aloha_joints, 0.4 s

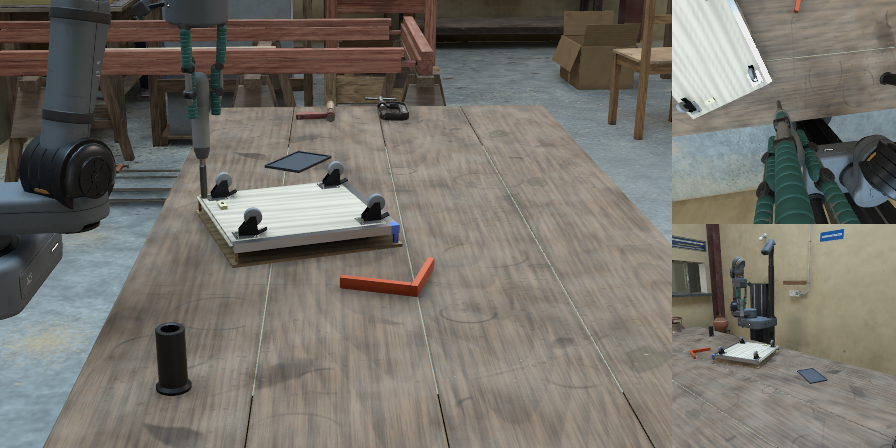R joints -8 -49 6 80 -39 116 -19, 372 270 289, -1 0 -100, 61 -79 -1, 34. Torso joints 632. Base. Camera 618 -1349 649, -1 94 -33, 100 1 -1
[-0.138, -0.863, 0.100, 1.393, -0.672, 2.024, -0.337, 0.27, 0.632, 0.000, 0.000, 0.000]

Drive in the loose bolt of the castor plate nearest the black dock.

[-0.138, -0.863, 0.095, 1.395, -0.675, 2.027, -0.335, 0.15, 0.632, -0.001, 0.041, 0.000]
